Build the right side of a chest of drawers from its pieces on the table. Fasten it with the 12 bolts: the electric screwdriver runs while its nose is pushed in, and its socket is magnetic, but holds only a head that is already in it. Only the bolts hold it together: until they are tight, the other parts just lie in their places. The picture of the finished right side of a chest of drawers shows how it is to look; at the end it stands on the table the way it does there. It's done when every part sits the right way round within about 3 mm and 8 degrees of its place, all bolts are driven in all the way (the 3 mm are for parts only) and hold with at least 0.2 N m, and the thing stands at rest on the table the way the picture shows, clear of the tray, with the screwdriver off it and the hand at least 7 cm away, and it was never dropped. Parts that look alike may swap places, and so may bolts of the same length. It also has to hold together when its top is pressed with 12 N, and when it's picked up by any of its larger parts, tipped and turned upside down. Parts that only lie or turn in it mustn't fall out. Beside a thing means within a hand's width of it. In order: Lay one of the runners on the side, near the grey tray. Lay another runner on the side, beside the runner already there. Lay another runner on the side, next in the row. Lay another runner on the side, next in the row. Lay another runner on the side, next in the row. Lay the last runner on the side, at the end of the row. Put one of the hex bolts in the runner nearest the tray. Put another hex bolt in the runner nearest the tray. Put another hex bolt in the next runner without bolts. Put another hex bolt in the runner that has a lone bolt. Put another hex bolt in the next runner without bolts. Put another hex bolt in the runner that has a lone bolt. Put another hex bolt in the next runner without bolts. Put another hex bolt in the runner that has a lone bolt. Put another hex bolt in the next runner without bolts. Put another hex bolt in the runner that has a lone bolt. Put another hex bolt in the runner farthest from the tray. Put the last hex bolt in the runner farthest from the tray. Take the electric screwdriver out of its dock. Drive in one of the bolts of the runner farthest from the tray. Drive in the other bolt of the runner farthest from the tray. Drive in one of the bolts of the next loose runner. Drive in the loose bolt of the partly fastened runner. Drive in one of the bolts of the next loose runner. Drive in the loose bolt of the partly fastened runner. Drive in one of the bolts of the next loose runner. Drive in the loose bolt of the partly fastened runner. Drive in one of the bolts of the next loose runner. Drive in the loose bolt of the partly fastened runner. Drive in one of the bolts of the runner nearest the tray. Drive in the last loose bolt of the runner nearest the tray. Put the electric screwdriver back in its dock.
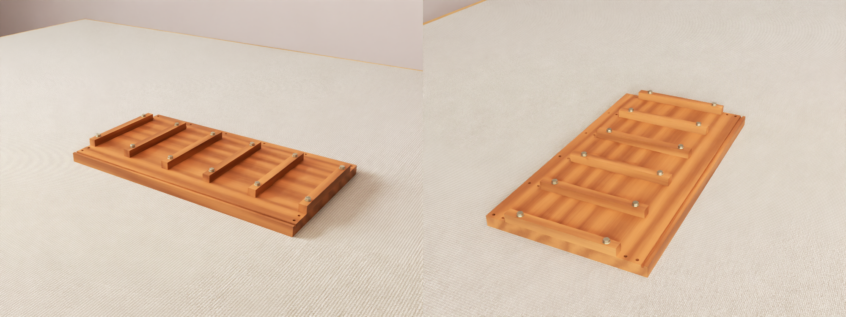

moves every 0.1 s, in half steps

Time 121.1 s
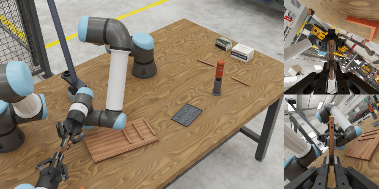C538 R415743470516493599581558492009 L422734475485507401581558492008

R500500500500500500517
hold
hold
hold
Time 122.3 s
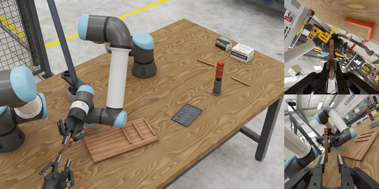C538 R422741464515493599581558492030 L423734479485509402581558493008

R548488531 L524510558525500494500
R534492526 L538520564542502492500
R518496516 L551530565554502489500
R508498506 L556534562559502489500
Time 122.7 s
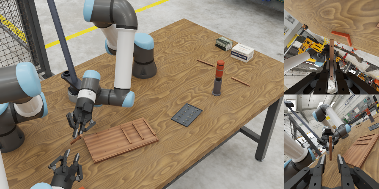C538 R428740469515493599581558492030 L432739493485539409585552509008

L556534557561500490500
R500500500 L559532554561500490500
L563530553559502489500
L561534550559502489500
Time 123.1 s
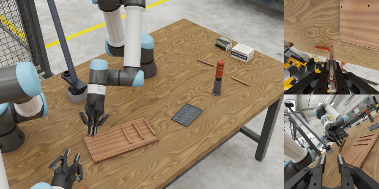C538 R429740469516493599581558491030 L445746504489574434588538528008

L558536547559500489500
L558542547559500489500
L555548547559502489500
L552554547559502489500
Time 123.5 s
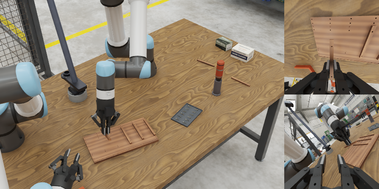C538 R429740469516493599581558491030 L457756515495596471591516539008

L545558540554500489500
L531562528542500492500
L517562517530502493500
L507546507516502496500
